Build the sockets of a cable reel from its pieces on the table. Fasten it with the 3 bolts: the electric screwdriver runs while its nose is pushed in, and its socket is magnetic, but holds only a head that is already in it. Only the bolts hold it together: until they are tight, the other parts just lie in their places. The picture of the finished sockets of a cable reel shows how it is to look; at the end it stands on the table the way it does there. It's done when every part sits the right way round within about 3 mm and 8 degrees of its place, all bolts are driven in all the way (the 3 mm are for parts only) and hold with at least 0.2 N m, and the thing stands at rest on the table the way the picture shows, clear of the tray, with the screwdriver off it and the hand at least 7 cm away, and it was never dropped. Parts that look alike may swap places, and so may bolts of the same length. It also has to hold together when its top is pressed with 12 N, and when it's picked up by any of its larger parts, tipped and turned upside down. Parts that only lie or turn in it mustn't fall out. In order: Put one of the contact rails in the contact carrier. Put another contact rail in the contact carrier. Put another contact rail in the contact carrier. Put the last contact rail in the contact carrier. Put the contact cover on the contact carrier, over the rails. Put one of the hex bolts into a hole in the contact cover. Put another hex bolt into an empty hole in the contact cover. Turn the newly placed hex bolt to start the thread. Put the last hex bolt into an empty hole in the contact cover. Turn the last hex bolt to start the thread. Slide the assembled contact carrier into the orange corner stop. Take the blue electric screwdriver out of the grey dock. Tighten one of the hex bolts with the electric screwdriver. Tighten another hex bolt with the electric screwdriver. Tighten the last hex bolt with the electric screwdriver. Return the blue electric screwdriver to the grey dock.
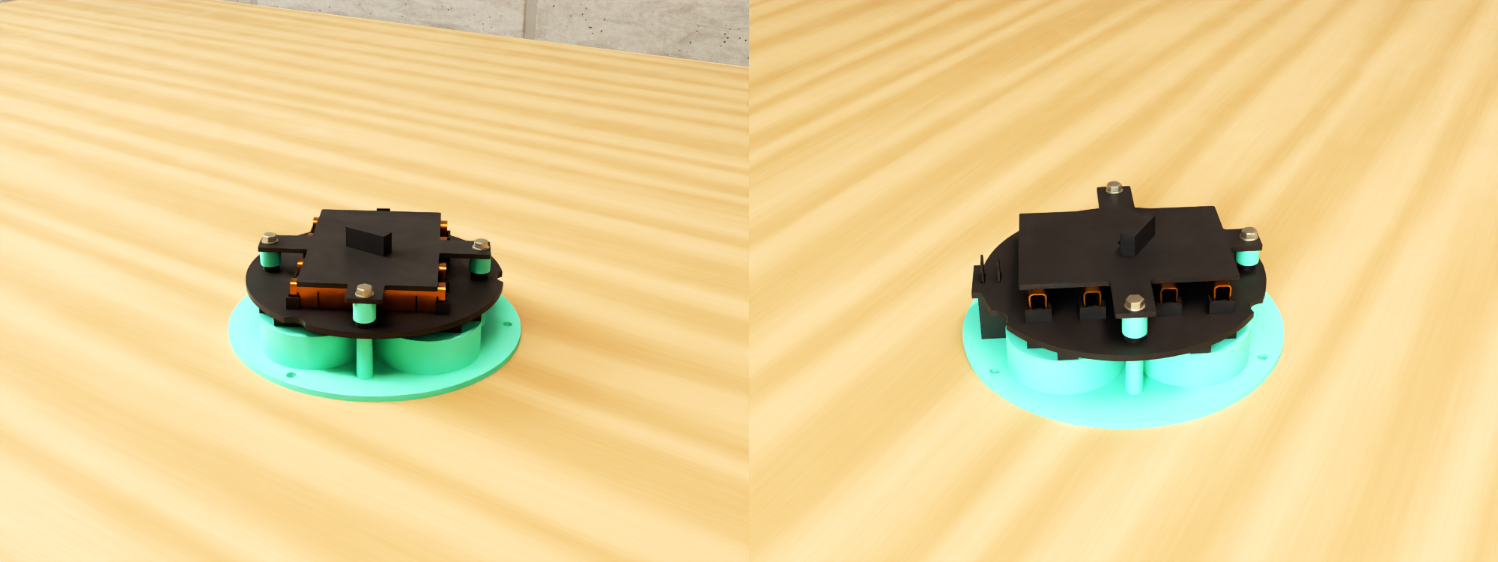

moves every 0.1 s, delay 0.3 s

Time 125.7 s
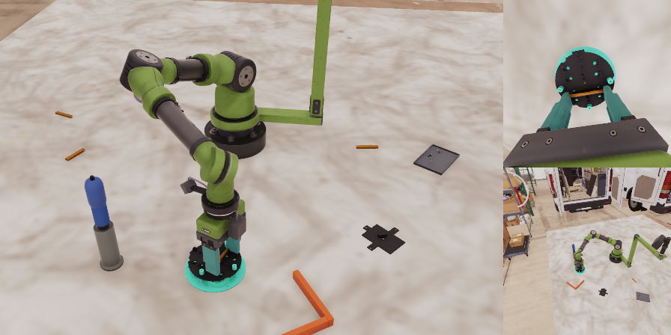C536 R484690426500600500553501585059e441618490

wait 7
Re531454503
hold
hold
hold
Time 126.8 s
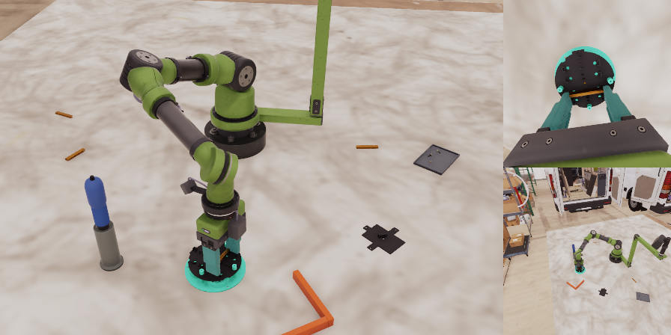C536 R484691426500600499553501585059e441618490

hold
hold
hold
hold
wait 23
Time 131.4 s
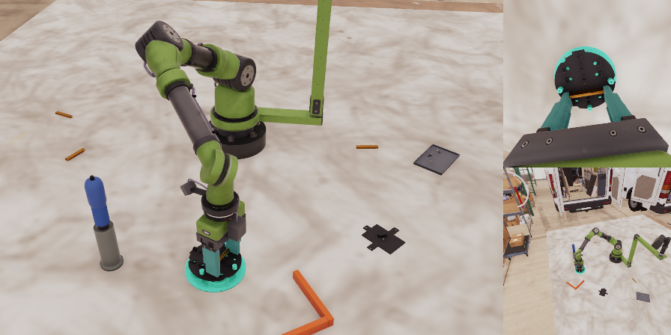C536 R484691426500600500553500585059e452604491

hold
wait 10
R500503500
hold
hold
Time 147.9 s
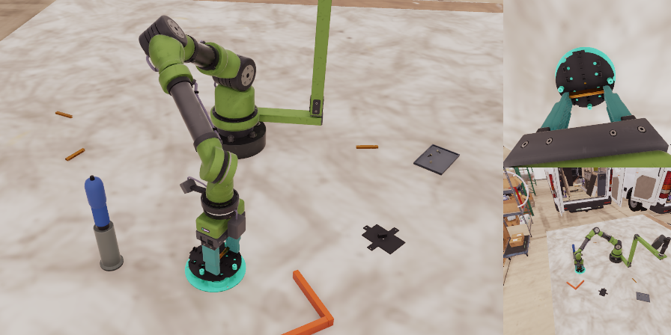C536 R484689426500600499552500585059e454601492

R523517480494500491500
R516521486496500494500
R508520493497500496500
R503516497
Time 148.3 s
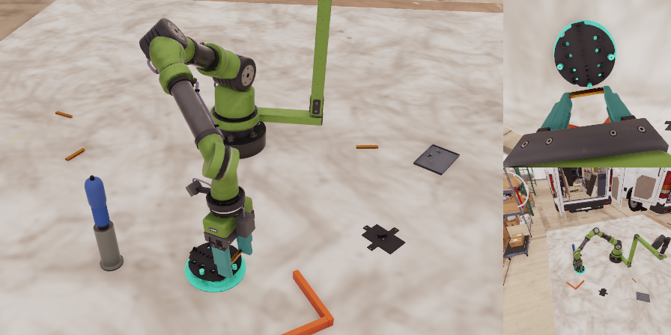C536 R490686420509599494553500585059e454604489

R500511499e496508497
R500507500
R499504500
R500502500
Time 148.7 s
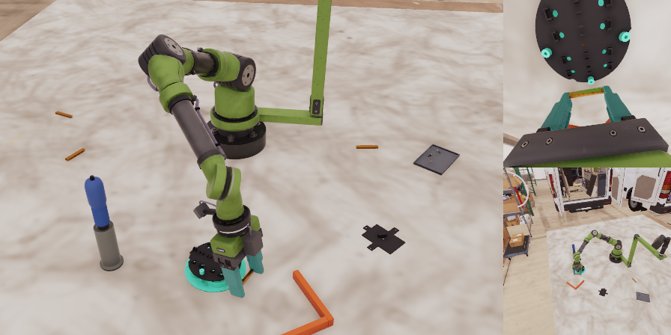C536 R496695415518598489553500585059e453610486

R500501500
hold
hold
hold
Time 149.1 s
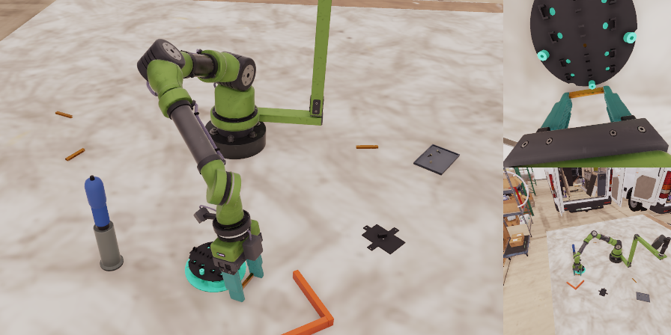C536 R496697415518598489553501585059e453611485

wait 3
R500501500
R500502499
R500502500
R500502500
R500502500
R500502500
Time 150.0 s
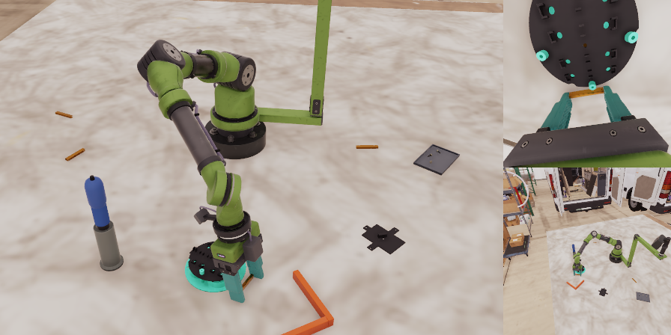C536 R496698415518598489553501585059e453612485

R500502500
R500503500
hold
R500500500
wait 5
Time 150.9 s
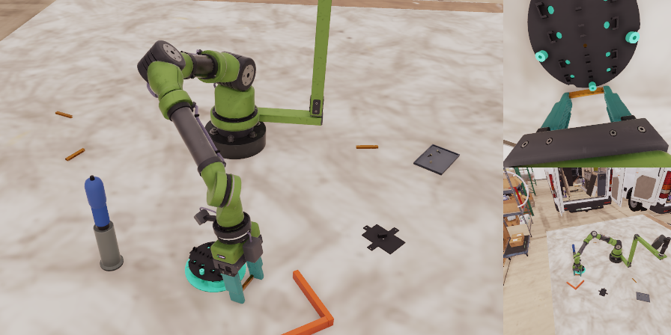C536 R496698415518598489553500585059e453612485

R500500500500500500519
hold
hold
hold
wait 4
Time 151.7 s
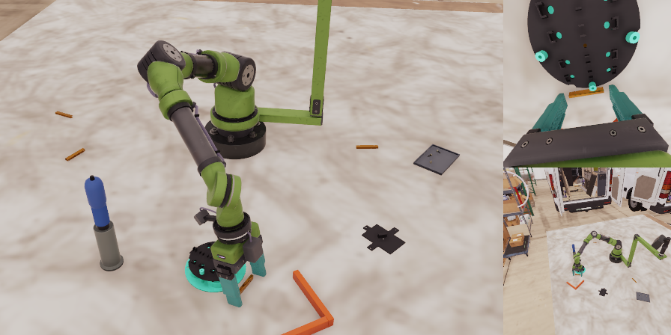C536 R496698415518598489553500585078e453612485

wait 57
R499500500500500501495
R499500500501500502500
R500499500503500504500
R500499500503500505505
R500499500503500505500
R499499500503501505500
R499499500503500505500
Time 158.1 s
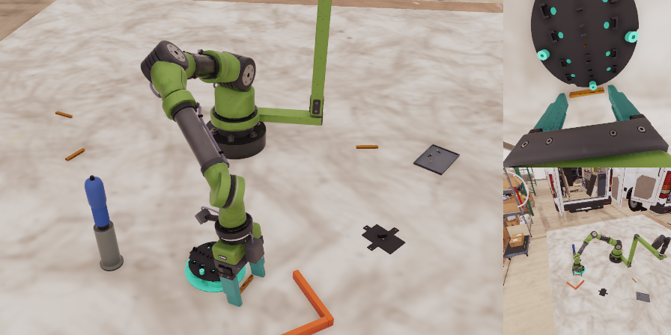C536 R496698415514599491553500585073e455612484

R499500500503500505500
R500500501503500505500
R500499501503500505500
R500499500503500504500
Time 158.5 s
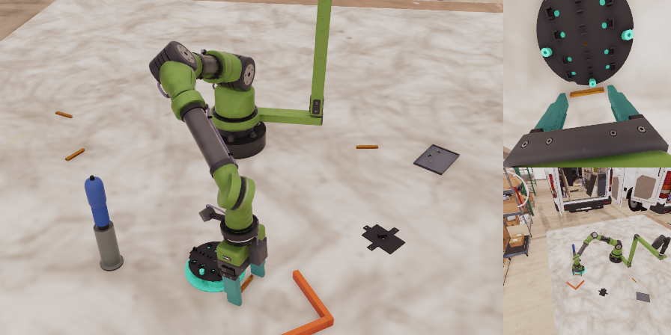C536 R495698415506600495553501585073e459611482

hold
hold
R499500500500500500460
R500500500500500500460
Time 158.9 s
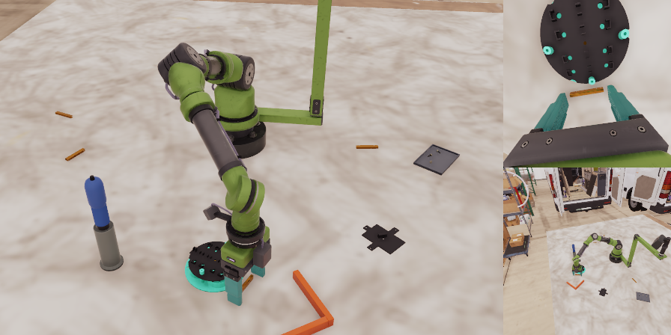C536 R495697415500600500553500585073e464611481

R500500500500500500460
hold
R500500500500500500460
R500500500500500500490
R500500500500500500490
R500500500500500500490
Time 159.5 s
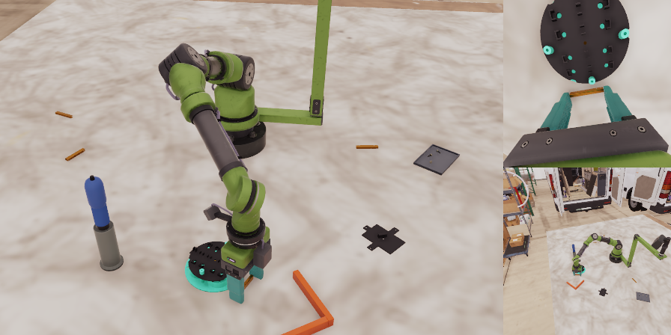C536 R495697415500600500553500585059e464612480

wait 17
R500498500
R500493500
R499485501
R497477502
R493474506
R485475515
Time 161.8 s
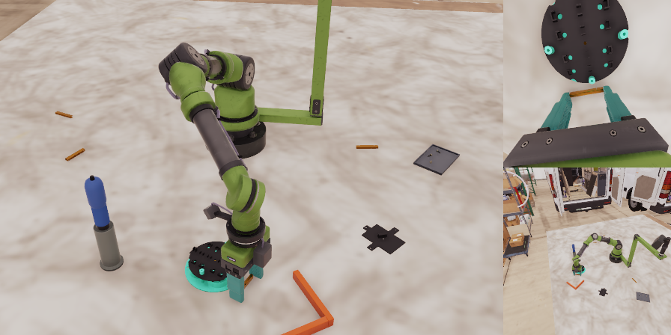C536 R495696415500600500553500585059e464611481

R479481521
R477491523e480484521
R480501519
R487509512
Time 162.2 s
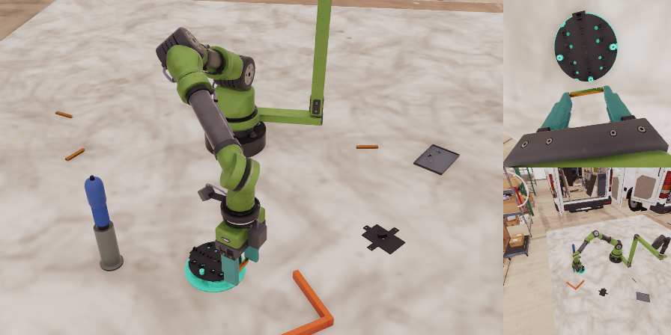C536 R492686418500600500553500585059e462604486

R495511505500499500500
R498510502
R499507500
R500505500
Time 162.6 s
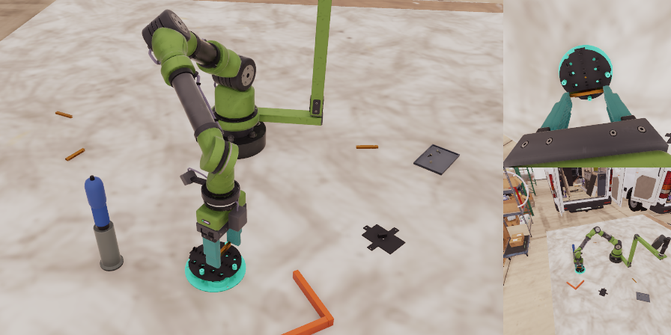C536 R484685426500600500553500585059e455599493

R501503499
R500502500
hold
hold
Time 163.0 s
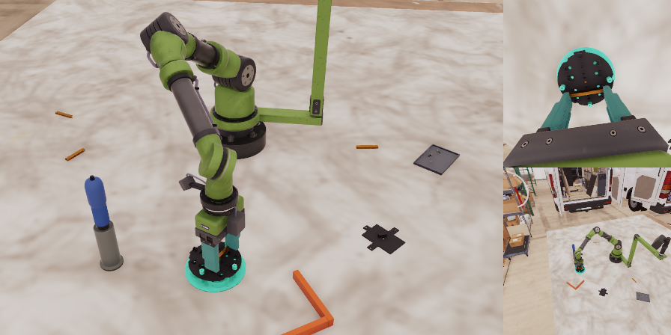C536 R483688426500600499552500585059e455600492

hold
hold
hold
hold
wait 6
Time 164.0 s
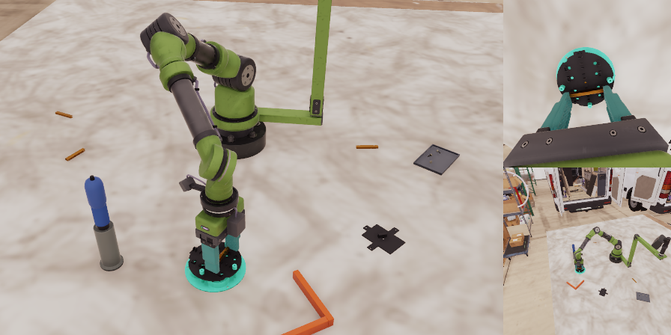C536 R483689426500600499552500585059e455600492

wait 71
R501501500
R501502500
R501504500
R500505500
R500506500
R500506500
hold
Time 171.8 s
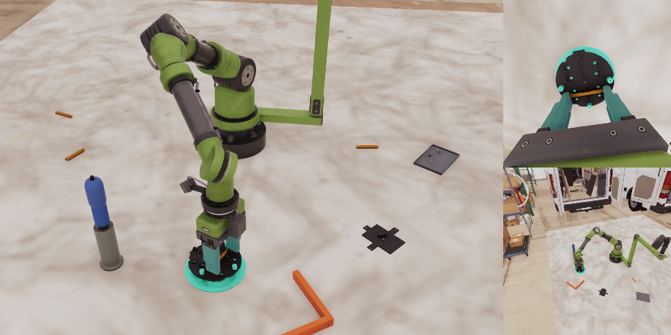C536 R484690426500600500552500585059e455601491

hold
R500503500
R500502500
hold
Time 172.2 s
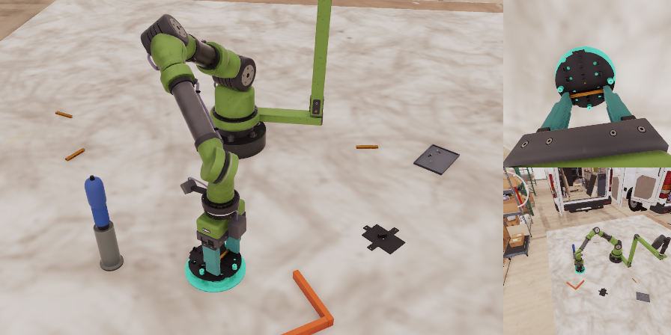C536 R484691426500600499552501585059e455601491

R500503500
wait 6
Re526485500
hold
hold
hold
hold
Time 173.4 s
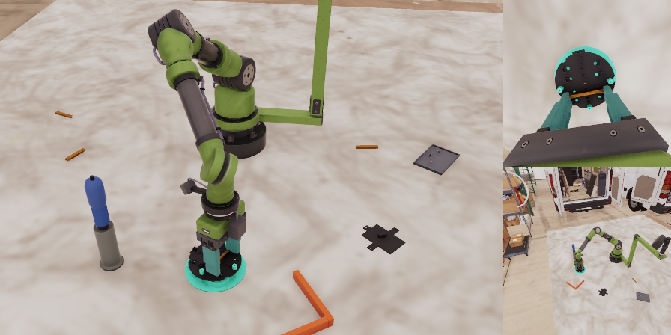C536 R484691426500600499552501585059e459598491

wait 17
R500500500500501500500
R500499501
hold
R500501500
R500504500
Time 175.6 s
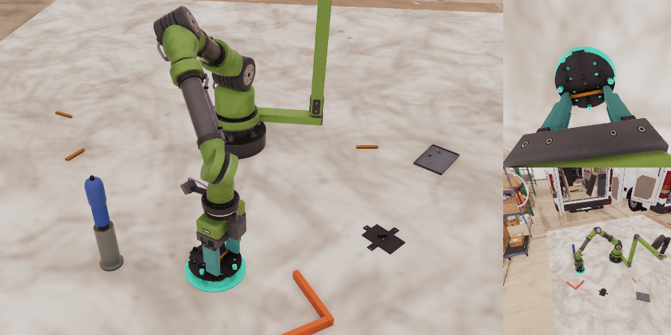C536 R484691426500600499552501585059e461597491

R500507500
R500508500
R500507500
R500506500
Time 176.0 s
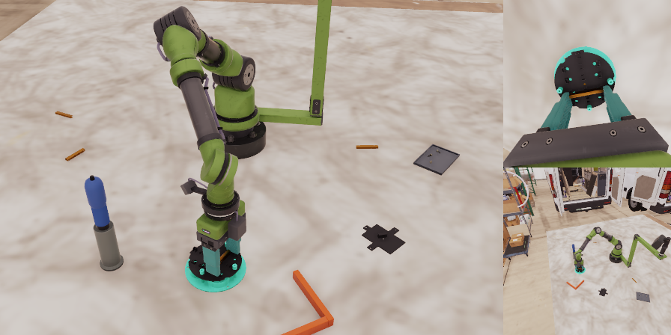C536 R484691426500600499553501585059e461597491

R500504500
hold
R500503500
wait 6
Re519492500
hold
hold
hold
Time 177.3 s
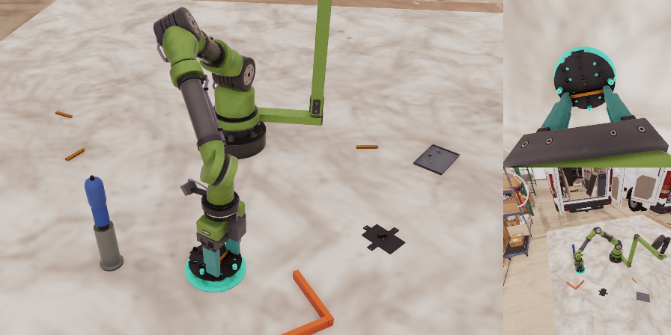C536 R484692426500600500553500585059e461597491

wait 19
R500504500
hold
hold
hold
hold
hold
hold
hold
hold
hold
Re508498499
hold
hold
hold
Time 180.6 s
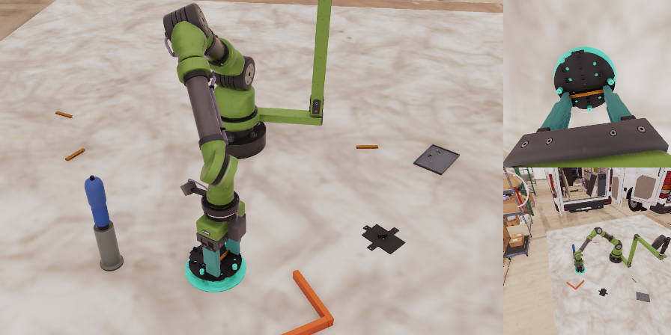C536 R484692426500600500553500585059e466595491

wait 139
R500504500500500500515
R500504500500500500506
hold
hold
R500499500
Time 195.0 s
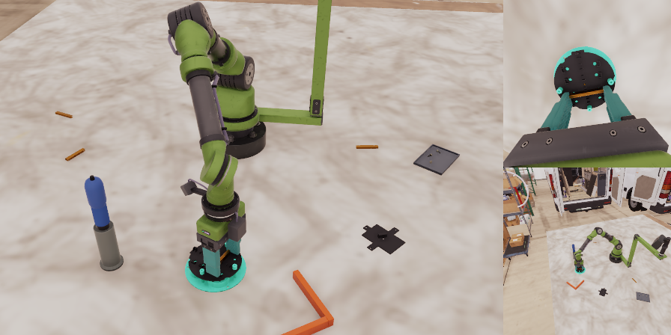C536 R484692426500600500553500585059e468594491

R500492501
R502486502500499500514
R507482508500496500500
R514483516500491500500
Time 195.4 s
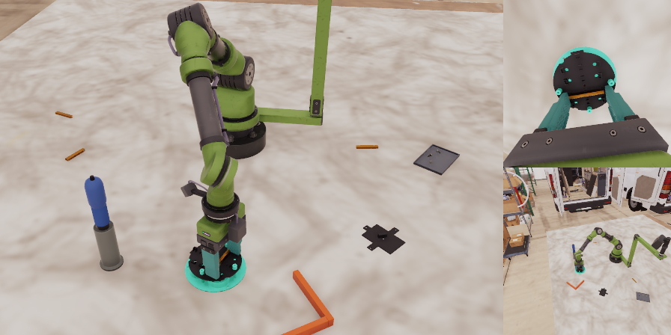C536 R484692426500600500553500585065e468594491

R521490526499485499500
R528497533499481499500
R531499537500480499500
R532499538500479499500
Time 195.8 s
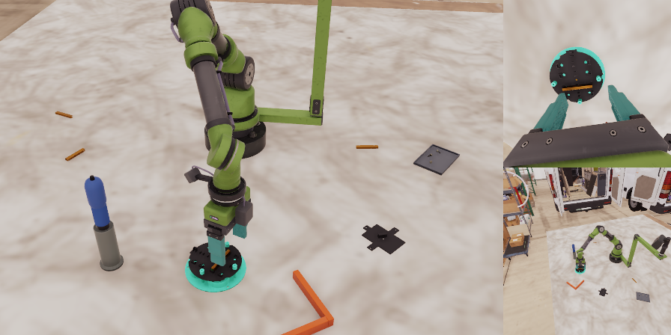C536 R488685431500600499545500590079e469590495

R531500538500479499500
R531500538501479499500
R532500538501479499500
R533500537500479499500
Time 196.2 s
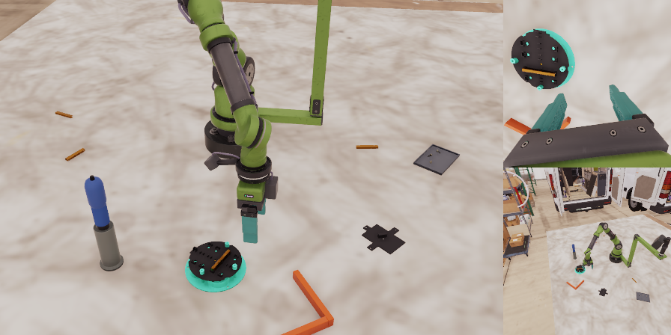C536 R501685447502600499516501599079e472582503

R532500537500479499500
R532500538501479499500
R532500537501479499500
R532501537501479499500
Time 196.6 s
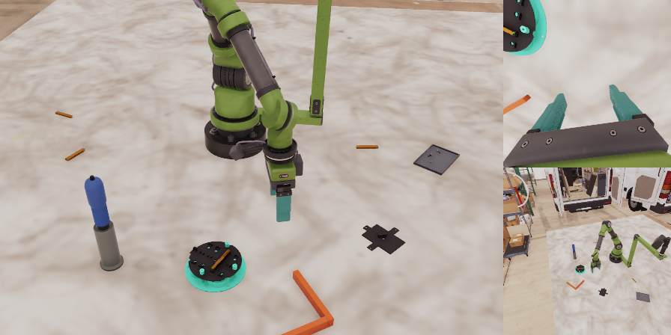C536 R513685461503600499488501599079e476578510

R532501537501479498500
R532501538501479498500
R532500538501479499500e509501498
R532500537501479499500
